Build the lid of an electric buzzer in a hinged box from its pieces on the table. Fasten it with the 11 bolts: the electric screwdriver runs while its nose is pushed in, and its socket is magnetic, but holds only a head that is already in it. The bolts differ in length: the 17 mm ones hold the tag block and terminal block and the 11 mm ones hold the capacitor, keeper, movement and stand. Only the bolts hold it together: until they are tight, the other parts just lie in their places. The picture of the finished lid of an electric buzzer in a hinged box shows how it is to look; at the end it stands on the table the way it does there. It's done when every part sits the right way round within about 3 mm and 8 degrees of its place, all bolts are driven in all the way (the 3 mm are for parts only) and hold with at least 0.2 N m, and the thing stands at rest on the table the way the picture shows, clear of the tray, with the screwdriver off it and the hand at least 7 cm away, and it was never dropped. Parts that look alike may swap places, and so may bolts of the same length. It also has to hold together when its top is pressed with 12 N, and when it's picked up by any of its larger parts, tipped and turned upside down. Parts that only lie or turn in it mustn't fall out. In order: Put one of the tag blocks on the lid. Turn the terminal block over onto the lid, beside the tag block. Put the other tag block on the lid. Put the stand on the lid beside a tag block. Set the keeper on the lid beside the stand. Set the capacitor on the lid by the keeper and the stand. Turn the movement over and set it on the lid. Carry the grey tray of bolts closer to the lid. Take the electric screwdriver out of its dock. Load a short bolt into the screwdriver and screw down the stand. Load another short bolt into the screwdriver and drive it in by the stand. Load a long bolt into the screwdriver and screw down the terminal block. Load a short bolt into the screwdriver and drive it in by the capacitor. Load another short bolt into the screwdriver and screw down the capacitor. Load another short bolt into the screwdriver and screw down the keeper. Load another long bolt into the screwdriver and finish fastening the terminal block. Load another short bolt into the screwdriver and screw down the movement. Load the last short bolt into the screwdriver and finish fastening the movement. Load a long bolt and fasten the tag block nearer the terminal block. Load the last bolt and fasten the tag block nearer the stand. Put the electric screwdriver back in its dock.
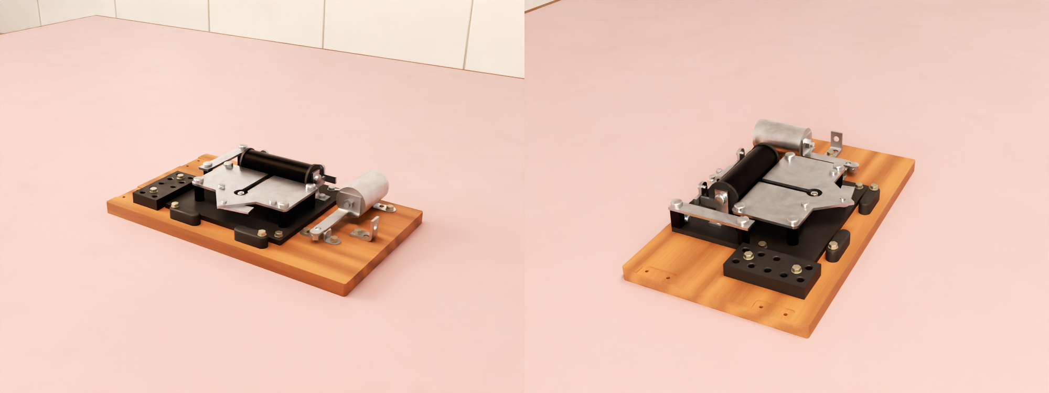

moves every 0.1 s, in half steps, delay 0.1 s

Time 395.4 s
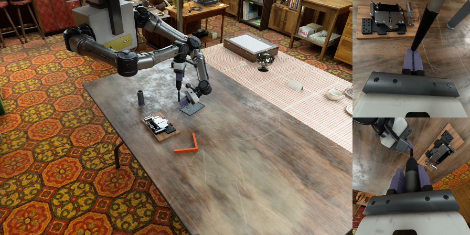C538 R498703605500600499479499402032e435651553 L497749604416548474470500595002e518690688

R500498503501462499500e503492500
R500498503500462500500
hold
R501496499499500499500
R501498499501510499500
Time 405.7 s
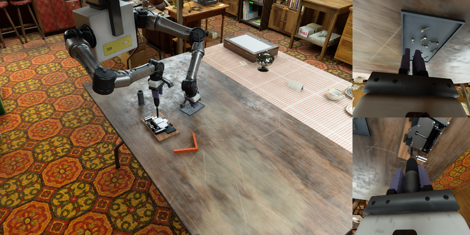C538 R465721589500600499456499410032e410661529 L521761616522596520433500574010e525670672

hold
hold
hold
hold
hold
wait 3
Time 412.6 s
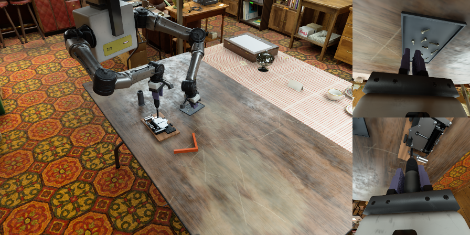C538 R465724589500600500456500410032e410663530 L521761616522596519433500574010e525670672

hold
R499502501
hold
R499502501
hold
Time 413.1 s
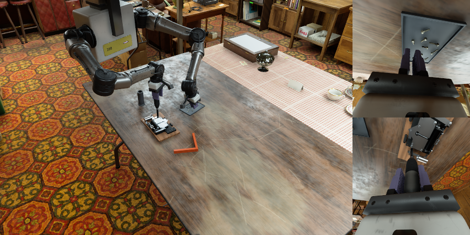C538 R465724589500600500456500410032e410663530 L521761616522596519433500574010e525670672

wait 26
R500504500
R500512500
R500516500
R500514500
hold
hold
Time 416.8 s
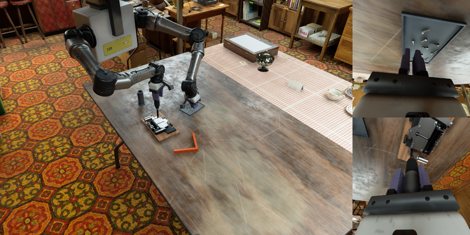C538 R465725589499600500456499410032e410663530 L521762616522596519433501574010e525670672

L499522501
L499514501
L500510500
R499510501
hold
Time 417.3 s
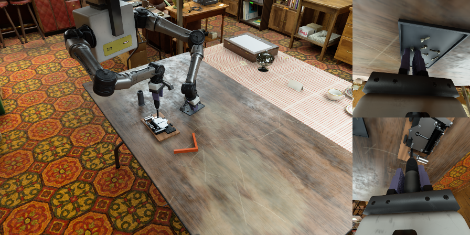C538 R465726589499600500456499410032e410664530 L521766616522596520433500574011e523673671

L500504500500500500489
hold
hold
R499510499
hold
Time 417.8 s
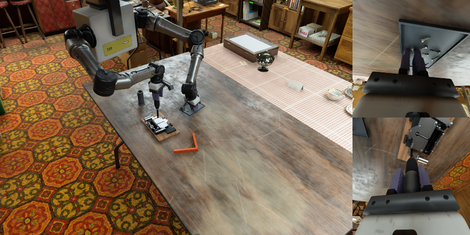C538 R465726589499600499456499410032e410664530 L521766616522596519433500574009e523673671

hold
hold
hold
L499504501
R497510500
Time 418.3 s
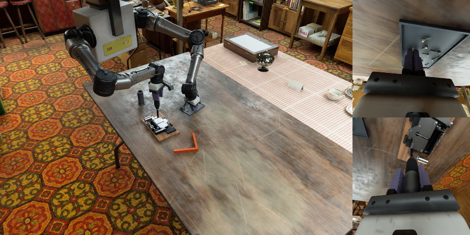C538 R465726589499600500456499410032e410664530 L521766616522596519433500574002e523673671

hold
R499512501
L499494501
L499472501
R499510499 L494450497494500505500
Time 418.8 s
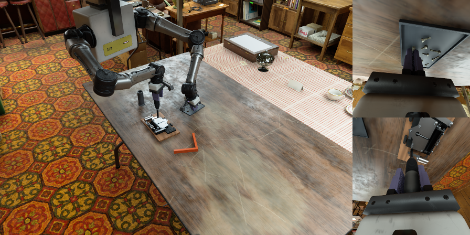C538 R465726589499600499456499410032e410664530 L521766616522596520433500574002e524673671

L488442493483502516500e520464539
L476454489471504527500
R499510501 L468474483461506534500
L462490483455508540500
L462494483453508541500e499514569
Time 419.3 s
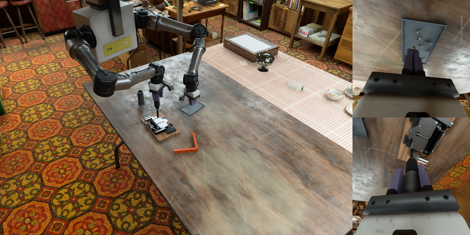C538 R465726589499600500457499410032e410664530 L517755613506600501435504576002e527667682

R499510499 L462494483452508540500
L461494482451506541500
R497512500 L461494485451506541500
L464490485452506540500
L465488483451506538500
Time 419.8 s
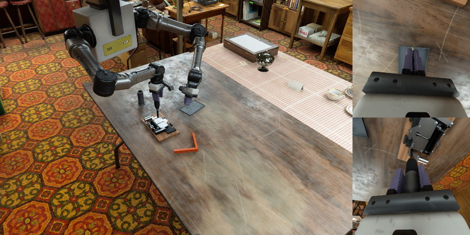C538 R465726589500600500456499410032e410664530 L507753609470587461437513577002e526674699

L465488483451506538500
L469490488455504534500
L475490491462502527500
L483494494474502519500
L492498497
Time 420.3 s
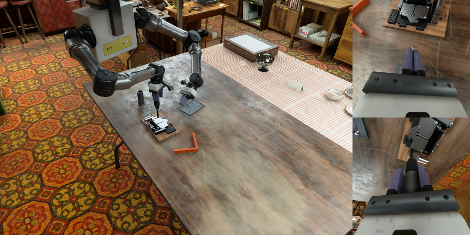C538 R465726589500600500456499410032e410664530 L499749605446552434435523572002e517690709

hold
hold
hold
hold
hold
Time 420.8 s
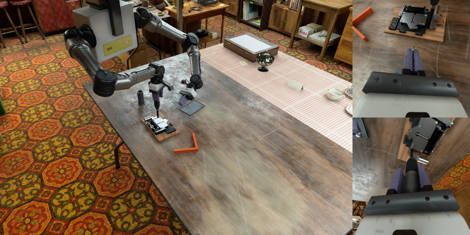C538 R465726589500600500456499410032e410664530 L498749604443546432435524572002e515693709

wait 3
R499508501500498500500
R499502501500494500500
R499492501500492500500
R499482501
R500482500500498500500
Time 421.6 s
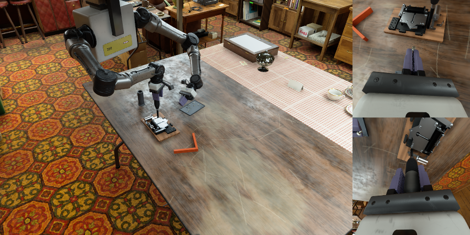C538 R465725589500600499459499409032e410663530 L498749604443547432435524572002e515693709

hold
hold
R500498500 L500500500
hold
hold
hold
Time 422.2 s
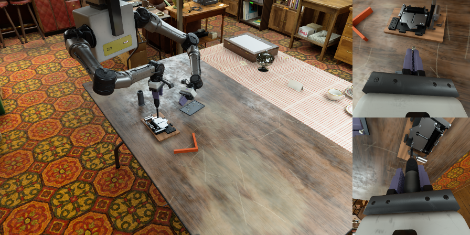C538 R465723589500600499460499408032e410662530 L498749604443547432435524572002e515692709

hold
R500498500
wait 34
R500492500
R500470500
R500446500
R500426500
R500416500
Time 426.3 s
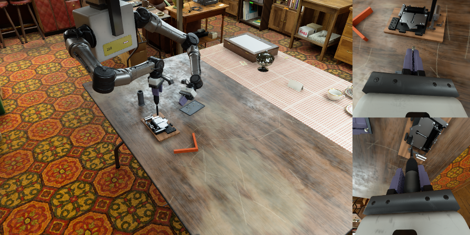C538 R465716589500600499460499408032e410659529 L498749604443547432435524572002e515692709

R501412501
R513420505500508500500
R539442518500526500500
R567466530500542500500
R584484539500552500500
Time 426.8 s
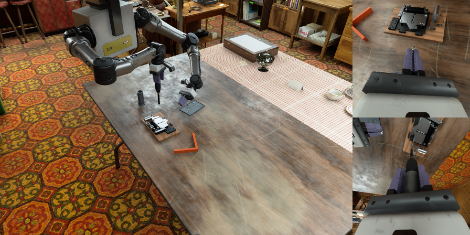C538 R470697591500600499449499414032e413648530 L497749604443547432435524572002e515693709

R588494538500556500500
R588498538499556499500
R581502537499552499500
R564506528500542497500
R543514517501528499500
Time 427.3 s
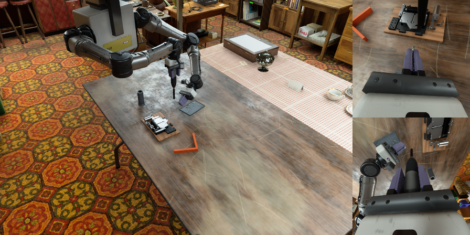C538 R492696601499600499415499447032e430648545 L498749604443547432435524572002e515693709

R522518506500516500500
R508516503
R503508500
hold
L500498500
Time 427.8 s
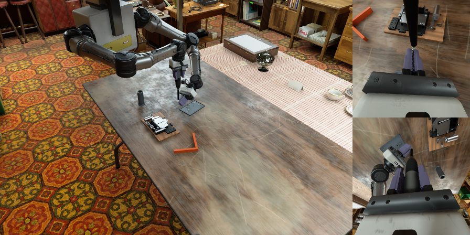C538 R496700603500600499410499456032e433651550 L498749604443547432435524572002e515692709

hold
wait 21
R501500499
R504504499
R503508500e501498501
R501508501
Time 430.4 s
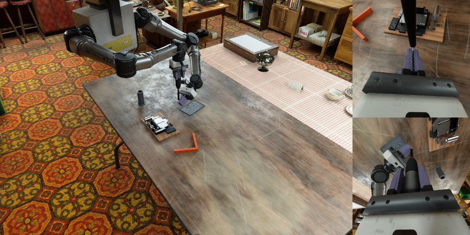C538 R496700603500600499410499456032e433651550 L497749604443547432435524572002e515692709

R500506500
R500504500
R500504500
R497502503
R496502504 L500498500499500501500
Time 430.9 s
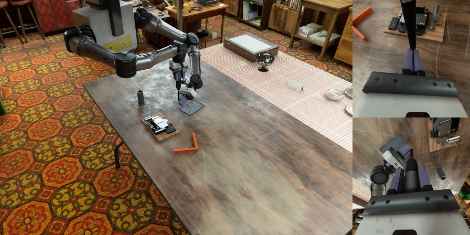C538 R497702603500600500410499456032e434651550 L498749604443547432435524572002e515692710

R496500504
L499498501508500512500
L497498503519500520500
R500502500 L496498504525500526500
R501502499 L497500506523500525500e512486481
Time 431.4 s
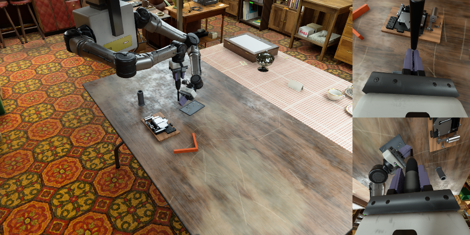C538 R496702603500600499410500456032e433651550 L497749605440547435433515573002e516692708

L497498503515500516500
L501498501507498507500
hold
L500498500500500500500
hold
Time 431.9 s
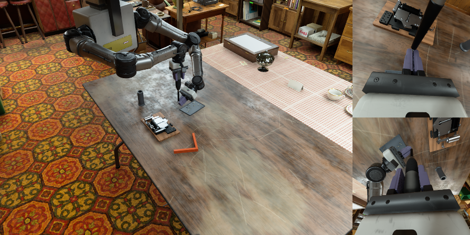C538 R496703603500600499410500456032e433652550 L496750606434546441432498573001e517690706

hold
hold
hold
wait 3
R500502500501492499500
R501502501501476499500
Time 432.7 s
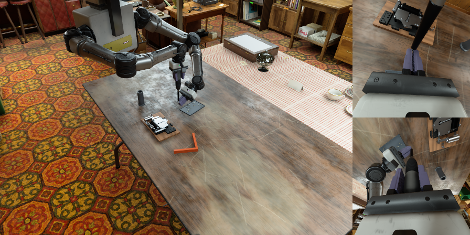C538 R496703603500600499410499456032e433652550 L496749606434547441432498574002e518690705

R503502503500464500500
R504502504500460500500
R503502503503460500500
R503502503503460500500
R503500503500460500500
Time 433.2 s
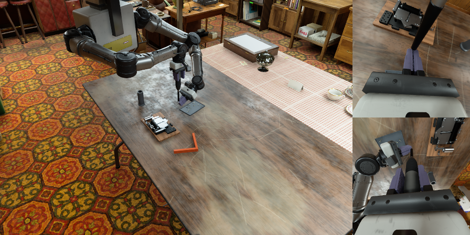C538 R497703604500600500427500432032e434652551 L496749606434547441432498573000e518690705

R503500503500460500500
R501500501500460500500e503492503
R501500501500462500500
R503498503500460500500
R503500503503460500500
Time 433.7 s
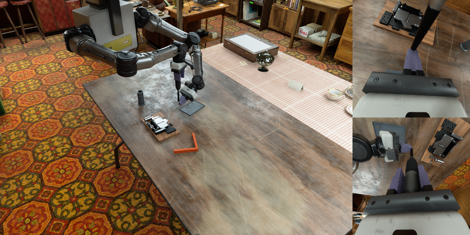C538 R497703604500600499456499410032e434650552 L496749605434547441432498574000e517690705

R501498504501460499500
R501498504501462499500
R501498504500460500500
R501498504501460501500
R500498503500460500500
